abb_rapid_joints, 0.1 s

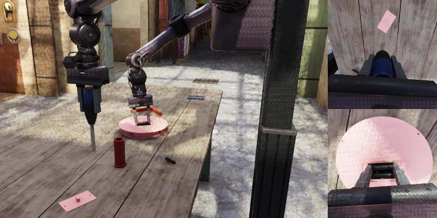R joints 67 27 -106 71 -62 -6 -163, 462 -157 817, -11 2 -99, 89 46 -9, 48. L joints 100 66 -111 104 -77 1 33, 447 342 1028, 0 0 -100, 100 -8 0, 37. Torso joints 860. Base. Camera 38 1056 1273, 24 -92 -30, -97 -26 1
T_ROB_R: MoveAbsJ [67.2,27.2,-105.7,71.1,-62.0,-6.0,-162.8], vmax, fine, tool0;
T_ROB_R: g_MoveTo 47.6;
T_ROB_L: MoveAbsJ [99.7,66.0,-111.2,104.1,-77.3,0.6,32.8], vmax, fine, tool0;
T_ROB_L: g_MoveTo 36.8;
Set_torso [860.0];
Set_base [0.0,0.0,0.0];

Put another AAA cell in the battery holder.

T_ROB_R: MoveAbsJ [66.8,26.9,-105.8,70.1,-61.4,-5.6,-163.5], vmax, fine, tool0;
T_ROB_R: g_MoveTo 41.7;
T_ROB_L: MoveAbsJ [99.8,66.0,-111.1,104.2,-77.4,0.7,32.9], vmax, fine, tool0;
T_ROB_L: g_MoveTo 0.1;
